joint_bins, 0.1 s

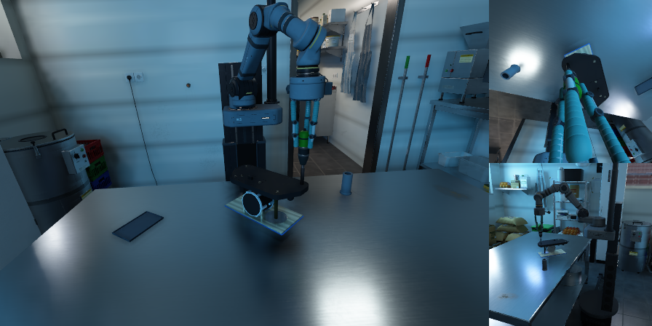R joints -1 -25 31 86 -20 74 -57, 577 177 285, -1 0 -100, 89 -46 -1, 35. Torso joints 813. Base. Camera 1292 -33 512, -93 2 -37, 4 100 -5

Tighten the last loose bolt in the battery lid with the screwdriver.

128 128 129 129 129 126 129 0 128 128 128 128
